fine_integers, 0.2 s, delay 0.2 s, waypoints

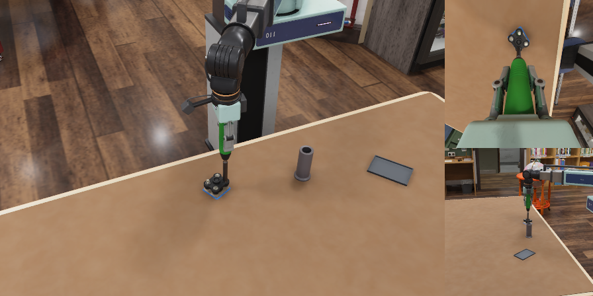R 504 -379 173, 0 1 -100, -99 14 0, 33. Base. Camera 1270 -720 879, -69 30 -66, 40 92 0
50424,-37876,17292,-20541,23688,131,3274,0,0,0

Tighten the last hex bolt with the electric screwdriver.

50424,-37894,17509,-20393,23833,226,2298,0,-63,0
